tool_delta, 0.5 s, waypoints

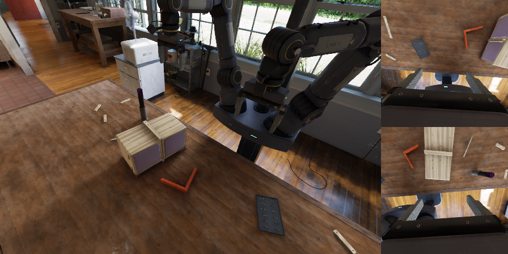R -71 282 747, 1 100 0, -76 0 65, 110. L 219 328 425, 0 100 0, -76 0 65, 110. Base. Camera 725, 3 65 76, 100 -5 0

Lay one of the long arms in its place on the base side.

R500500500500500500500 L523443558500500497442 B500500500
